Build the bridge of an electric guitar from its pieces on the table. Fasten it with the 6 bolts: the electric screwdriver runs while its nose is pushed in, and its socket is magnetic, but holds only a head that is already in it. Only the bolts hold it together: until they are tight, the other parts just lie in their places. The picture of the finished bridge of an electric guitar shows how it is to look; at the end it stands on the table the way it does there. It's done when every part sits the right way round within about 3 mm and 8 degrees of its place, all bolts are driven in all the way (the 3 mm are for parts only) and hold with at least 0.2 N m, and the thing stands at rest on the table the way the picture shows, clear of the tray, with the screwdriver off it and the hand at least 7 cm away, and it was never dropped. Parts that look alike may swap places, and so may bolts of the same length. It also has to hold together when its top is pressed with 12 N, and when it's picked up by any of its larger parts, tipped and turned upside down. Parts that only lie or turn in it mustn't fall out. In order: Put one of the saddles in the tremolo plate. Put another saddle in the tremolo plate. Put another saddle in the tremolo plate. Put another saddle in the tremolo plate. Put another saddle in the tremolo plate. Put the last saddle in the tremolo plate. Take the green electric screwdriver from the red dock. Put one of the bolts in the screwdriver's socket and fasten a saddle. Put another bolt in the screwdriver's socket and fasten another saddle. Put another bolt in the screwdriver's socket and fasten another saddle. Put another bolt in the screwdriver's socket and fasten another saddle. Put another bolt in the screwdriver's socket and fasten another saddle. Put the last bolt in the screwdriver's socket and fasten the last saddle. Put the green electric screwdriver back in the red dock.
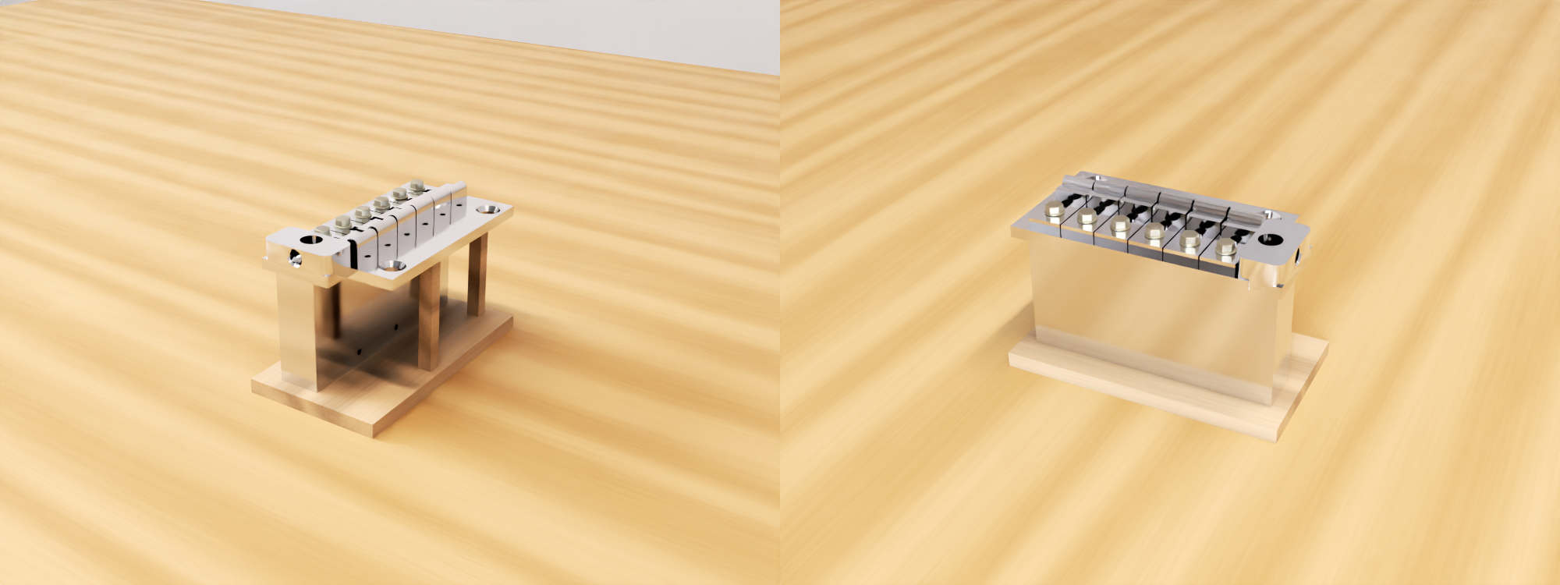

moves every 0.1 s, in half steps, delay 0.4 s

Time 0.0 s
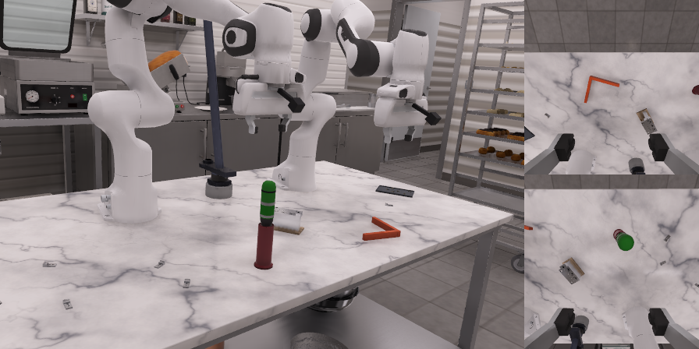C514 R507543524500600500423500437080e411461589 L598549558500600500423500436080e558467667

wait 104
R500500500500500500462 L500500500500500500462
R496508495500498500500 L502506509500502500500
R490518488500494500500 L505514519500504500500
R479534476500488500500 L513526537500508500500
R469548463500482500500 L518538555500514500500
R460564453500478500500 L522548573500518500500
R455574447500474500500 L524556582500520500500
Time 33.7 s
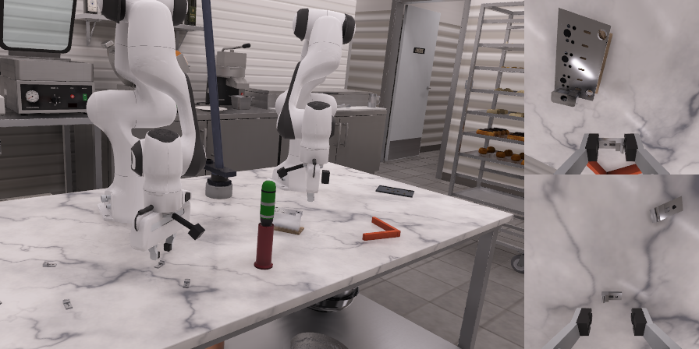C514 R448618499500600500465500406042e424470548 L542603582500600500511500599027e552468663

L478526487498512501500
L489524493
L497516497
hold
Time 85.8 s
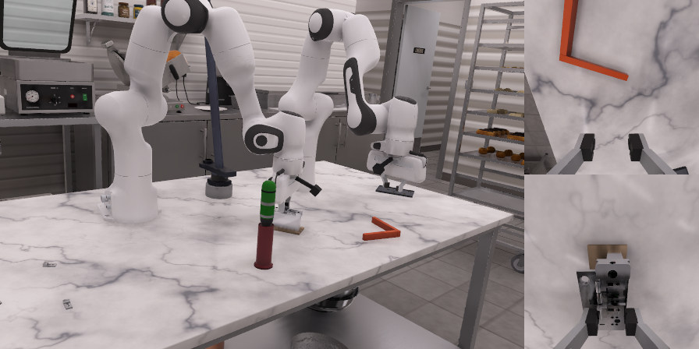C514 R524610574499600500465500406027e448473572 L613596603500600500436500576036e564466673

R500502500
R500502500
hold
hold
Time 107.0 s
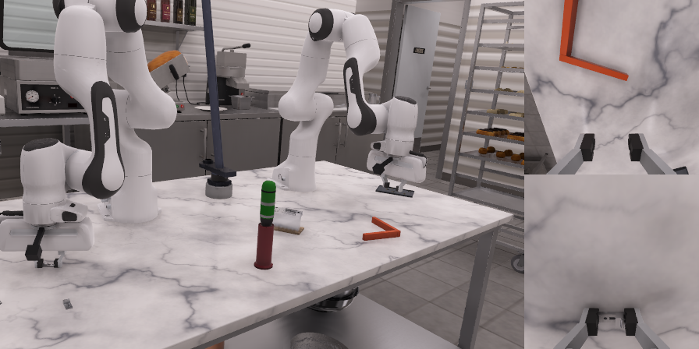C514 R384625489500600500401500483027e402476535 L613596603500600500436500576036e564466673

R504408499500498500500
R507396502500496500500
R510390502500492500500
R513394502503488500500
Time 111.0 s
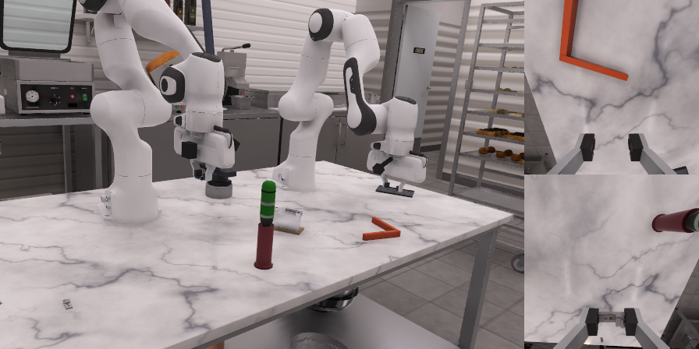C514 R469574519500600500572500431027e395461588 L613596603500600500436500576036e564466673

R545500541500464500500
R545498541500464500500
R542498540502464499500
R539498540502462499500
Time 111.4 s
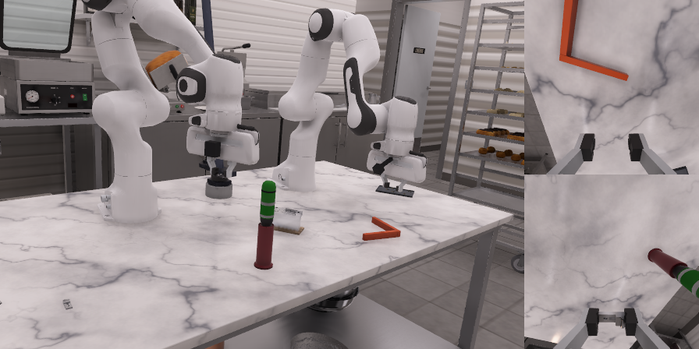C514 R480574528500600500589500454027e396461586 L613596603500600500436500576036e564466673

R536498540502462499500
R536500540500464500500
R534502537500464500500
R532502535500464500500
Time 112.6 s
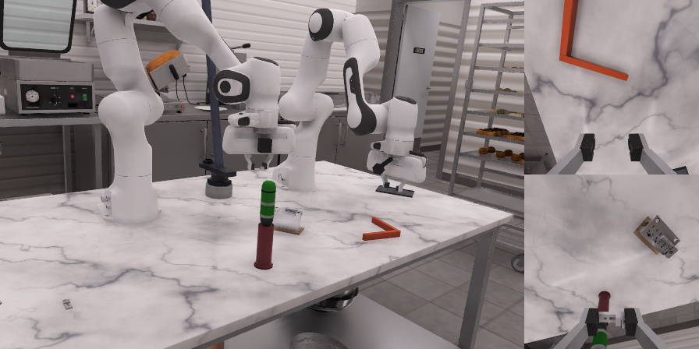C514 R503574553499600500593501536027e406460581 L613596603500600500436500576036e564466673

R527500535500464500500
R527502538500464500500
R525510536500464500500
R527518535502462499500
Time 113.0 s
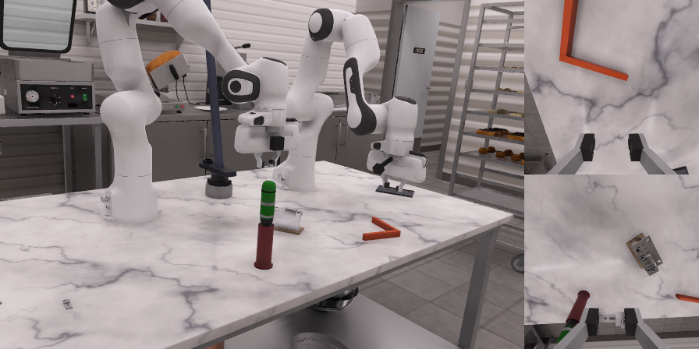C514 R509573560500600500580500560027e409460581 L613596603500600500436500576036e564466673

R526534533500464500500
R523552533500468500500
R519574529500472500500
R514588520500478497500
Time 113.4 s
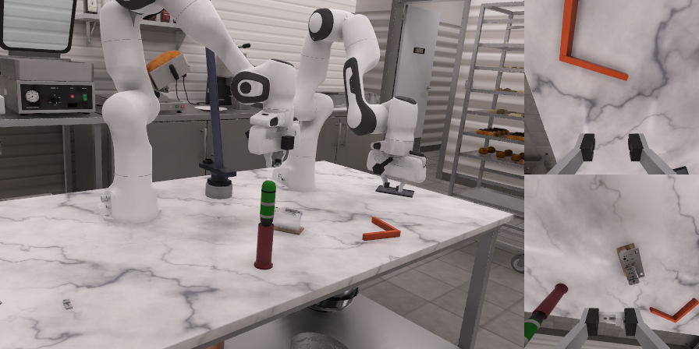C514 R514575568500600500560500580027e414461581 L613596603500600500436500576036e564466673

R508592512500486497500
R504584507500494497500
R504572502
R502556499500500500500
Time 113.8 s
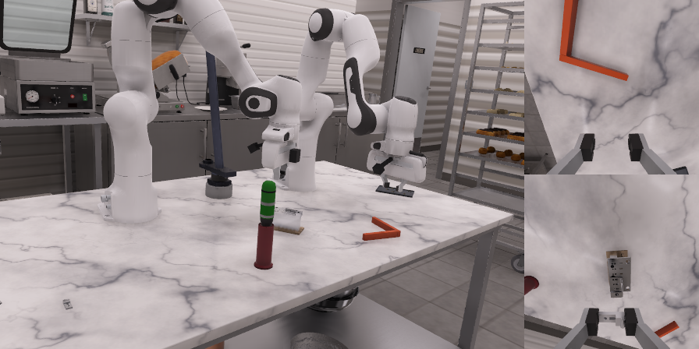C514 R519587574499600500540500592027e426463581 L613596603500600500436500576036e564466673

R500538497
R502522499
hold
R500502500499500498500
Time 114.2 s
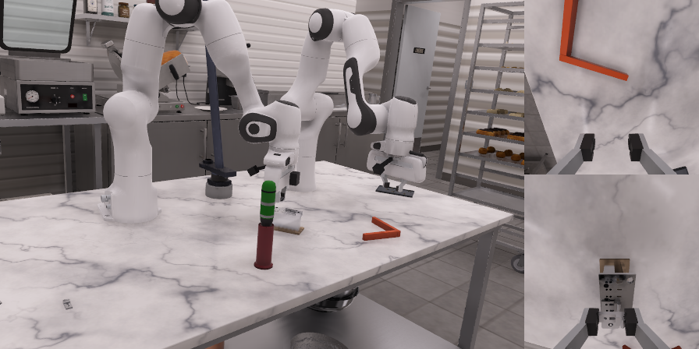C514 R520605576499600500535500594027e444469581 L613596603500600500436500576036e564466673

hold
hold
hold
hold
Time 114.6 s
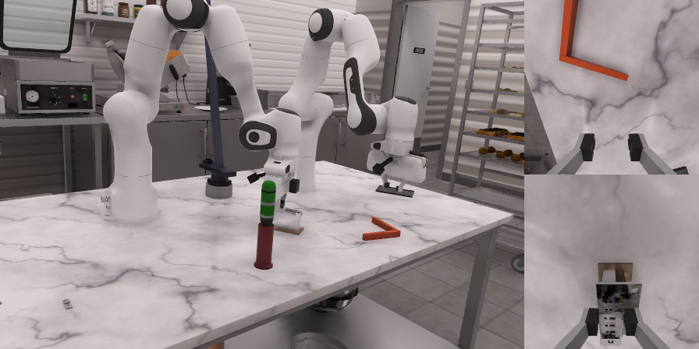C514 R520608576499600500535500594027e446471581 L613596603500600500436500576036e564466673

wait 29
R502504499
R502508499
R502510499
R502508499
R502508499
R503506500
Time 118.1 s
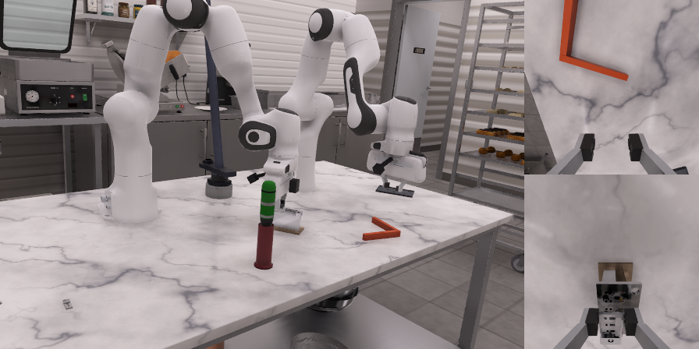C514 R520609576500600500535500594027e446471581 L613596603500600500436500576036e564466673

hold
R503500500
hold
R502502499
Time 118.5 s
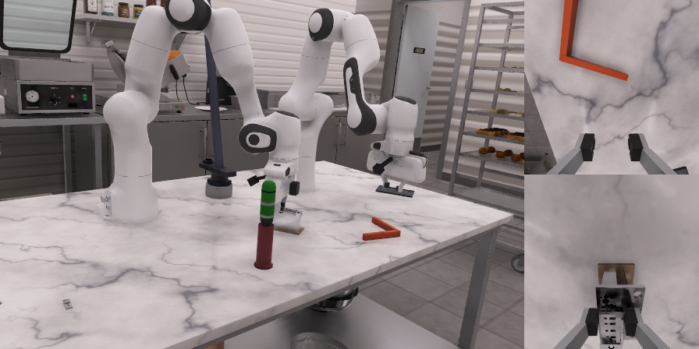C514 R521611575500600500535500594027e448472580 L613596603500600500436500576036e564466673

hold
hold
hold
hold
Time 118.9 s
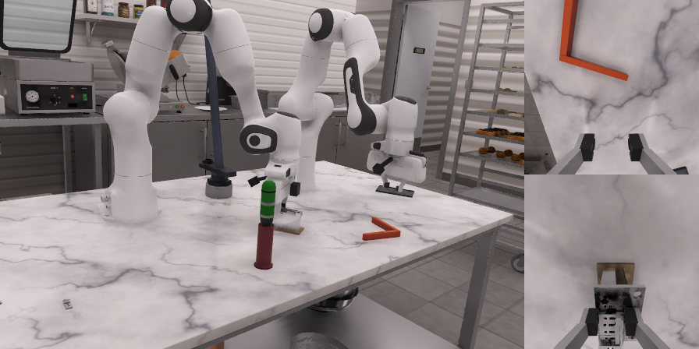C514 R521611575500600500535500594027e449472580 L613596603500600500436500576036e564466673

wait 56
R500500500500500500515
R500500500500500500509
hold
hold
R500498500
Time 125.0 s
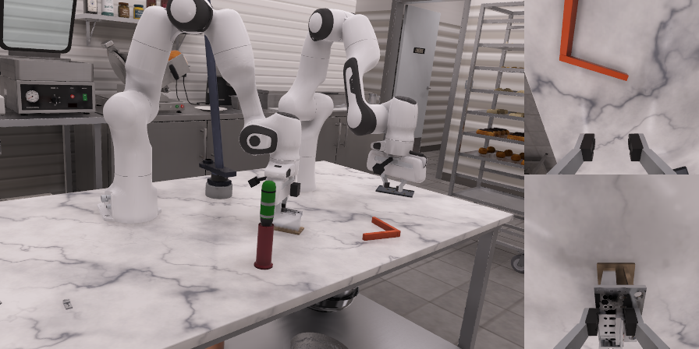C514 R521611575500600500535500594027e449472580 L613596603500600500436500576036e564466673

R500488500
R498472501
R498446501
R496424498
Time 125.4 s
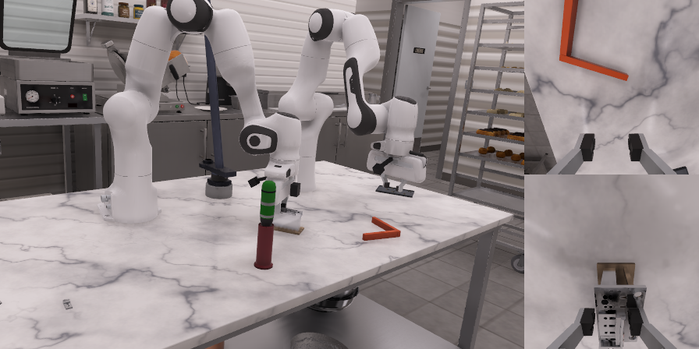C514 R521611575500600500535500594036e449472580 L613596603500600500436500576036e564466673

R492406491501504502500
R482398481501510502506
R470400465501518502500
R459412451501524502500
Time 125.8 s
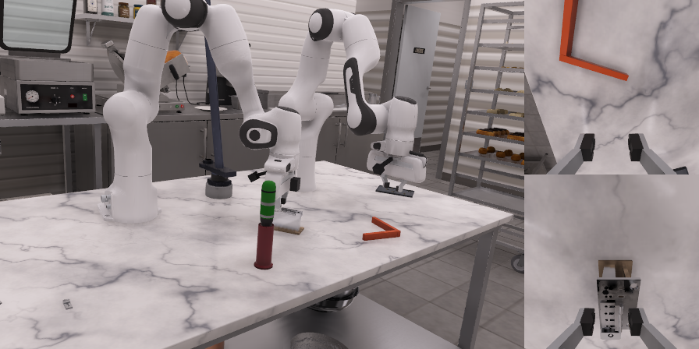C514 R521603575500600500535500594036e440467581 L613596603500600500436500576036e564466673

R446434436501530502500
R439452428500534503500
R433474423500536503500
R431488422500538500500
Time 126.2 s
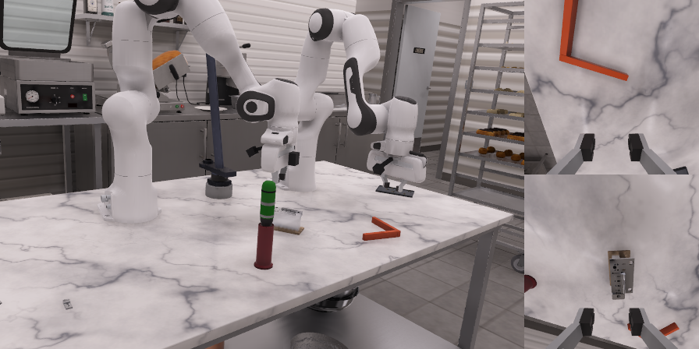C514 R517585571501600500542500591042e424462581 L613596603500600500436500576036e564466673

R430498420500538500500
R433500421500538503500
R430500420500538503500
R427500420498538501500
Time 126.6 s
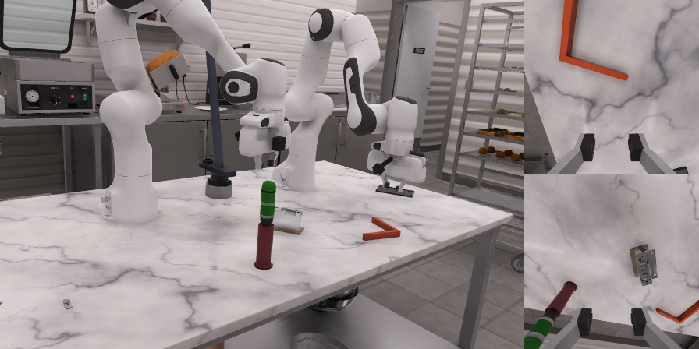C514 R503573555500600500565499576042e404460582 L613596603500600500436500576036e564466673

R429500419498538501500
R430500420498538501500
R430500420500540500500
R430500420500538500500
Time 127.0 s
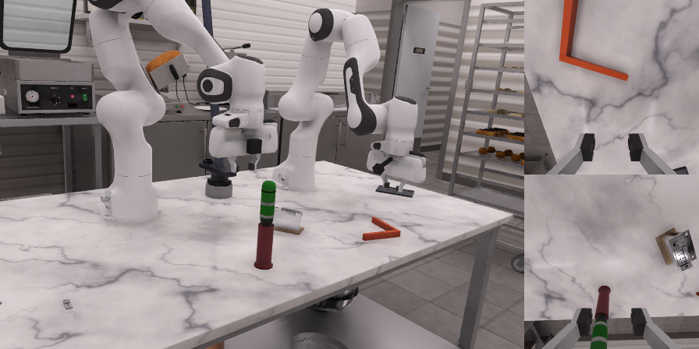C514 R490573540500600501582499558042e399461583 L613596603500600500436500576036e564466673

R432502419498538501500
R430502417498538501500
R430500420498538501500
R431498422498538501500
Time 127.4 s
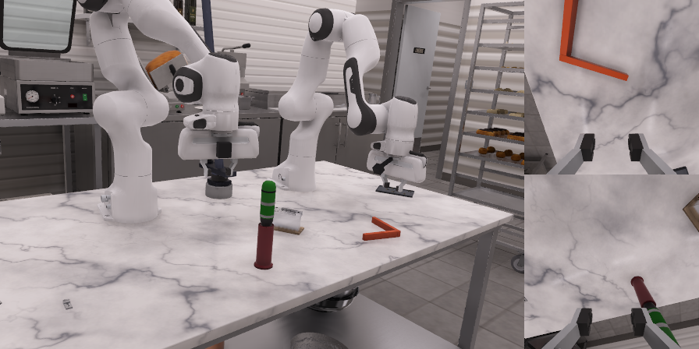C514 R475573523501600501595499532042e394461584 L613596603500600500436500576036e564466673

R433500421498538501500
R430500417498538501500
R429500419498538501500
R430502420498538501500
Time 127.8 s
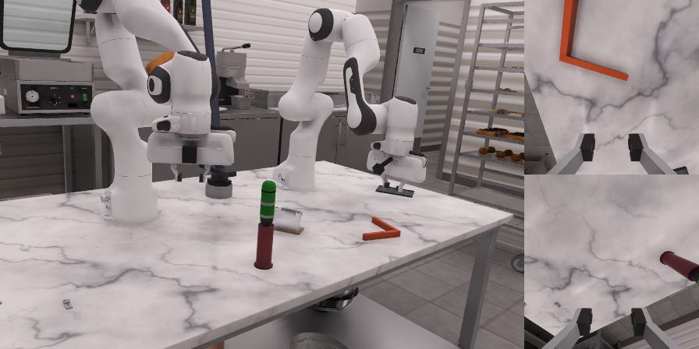C514 R459573504501600501600499501042e396461583 L613596603500600500436500576036e564466673

R431502422498538501500
R431500422498538501500
R434504422498538501500
R434512422500538500500
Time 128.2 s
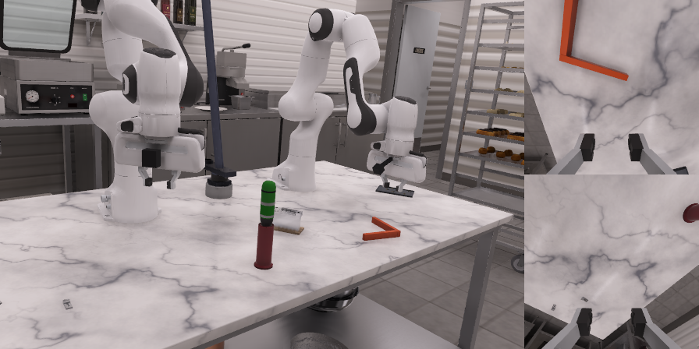C514 R444573487501600501596500473042e400461577 L613596603500600500436500576036e564466673

R434530422500536500500
R437548425498534501500
R449570436498528501500
R457586450498524501500
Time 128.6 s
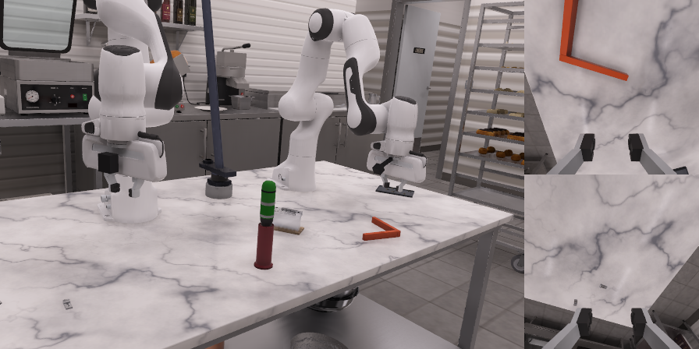C514 R431573472500600500587500450042e405461570 L613596603500600500436500576036e564466673

R469600463498518501500
R478604474498512501500
R487602485498506501500
R492594494498504501500e528550440
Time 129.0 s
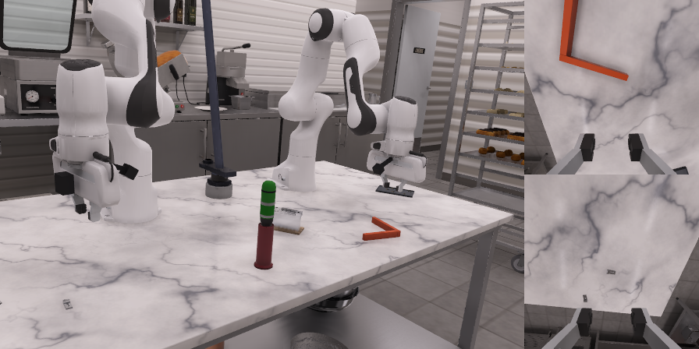C514 R418583457501600501572500430042e415466554 L613596603500600500436500576036e564466673

R496576498
R500558500
R502536499
R504522502
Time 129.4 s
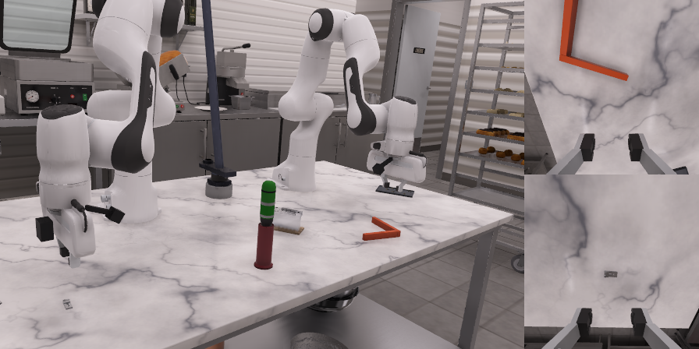C514 R413604451500600501564500423042e424476537 L613596603500600500436500576036e564466673

hold
hold
hold
hold
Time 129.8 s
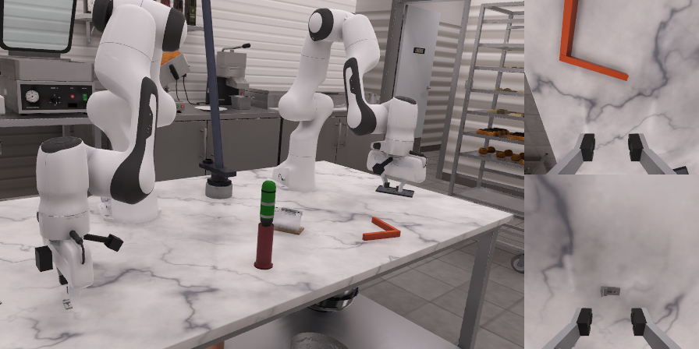C514 R413617450500600500563500423042e427484529 L613596603500600500436500576036e564466673

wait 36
R502494499
R503484500
R496472501
R483462499
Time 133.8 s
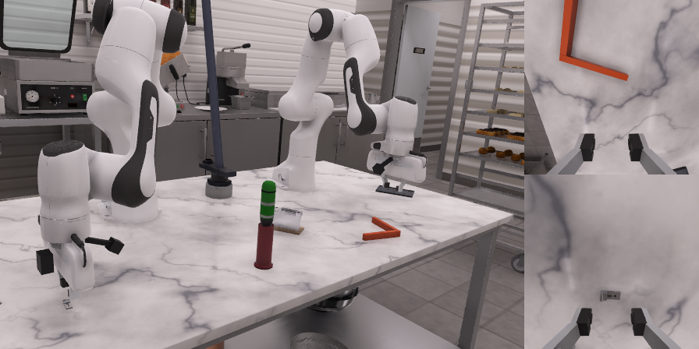C514 R413618450500600500563500423042e427484529 L613596603500600500436500576036e564466673

R461464497
R437478493
R413500493e477506485
R403514493
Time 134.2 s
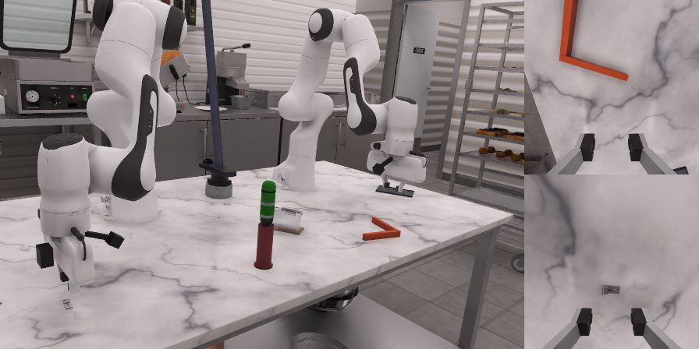C514 R412614451500600500563500423042e426482531 L613596603500600500436500576036e564466673

R407520495
R414522494
R437520493
R451522497
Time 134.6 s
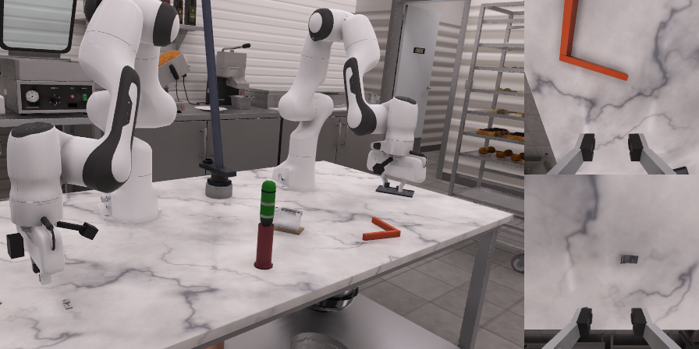C514 R398610449500600500564500423042e422480532 L613596603500600500436500576036e564466673

R466518497
R483518499
R497510497
R500506500
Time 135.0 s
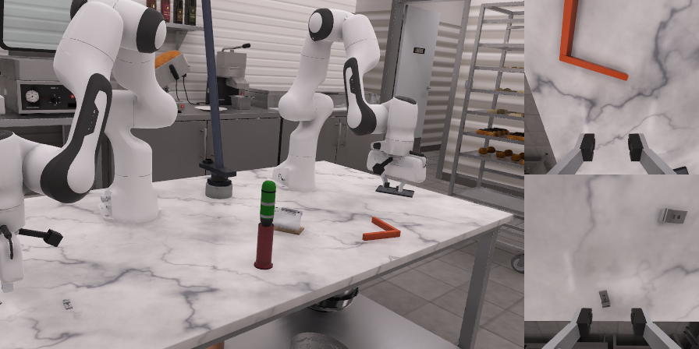C514 R381615448500600500564500423042e416484526 L613596603500600500436500576036e564466673

hold
hold
hold
hold
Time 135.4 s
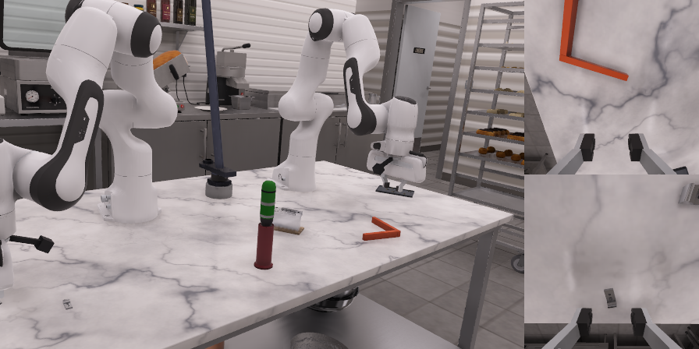C514 R378618447500600500563500423042e414487523 L613596603500600500436500576036e564466673

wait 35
R500500500500502500500 L501500504500500500476
R500500500500504500500 L505502512500496500500
R500498500500508500500 L511502525500492500500
R500498500500516500500 L517504545500486500500
R502500499500524500500 L523506564500480500500
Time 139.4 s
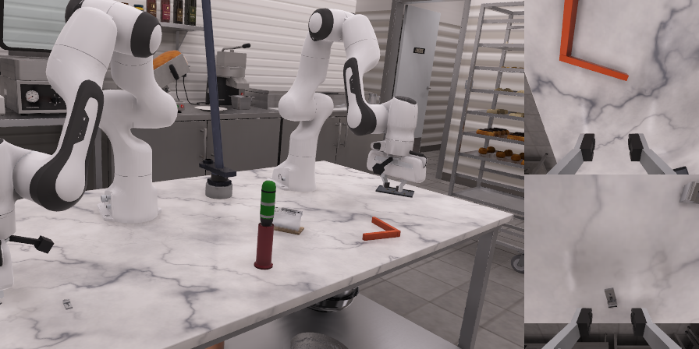C514 R378618447500600500563500423042e414487523 L613596603500600500436500577036e564466673

R502502499500532500500 L528510583500474500500
R502500499500534500500 L535512594500470500500
R499500498500536500500e516506497 L540510600502468499500
R499502498500536500500 L540508597502468499500
